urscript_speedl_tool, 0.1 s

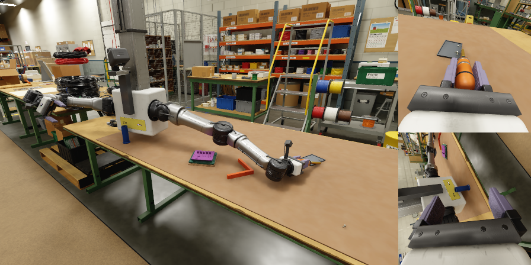R -806 303 1189, 84 50 -21, -53 82 -22, 92. L 456 478 880, 85 7 52, 52 -1 -85, 31. Base. Camera 537, -1 35 94, 100 2 0

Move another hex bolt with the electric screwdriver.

speedl(in_tool([0.000, 0.000, 0.000, 0.00, 0.00, 0.00]), a=5) # right
rq_move(5) # right
speedl(in_tool([0.003, -0.038, 0.034, 0.18, -0.02, -0.02]), a=5) # left
rq_move(255) # left
set_base([0.000, 0.000, 0.00])
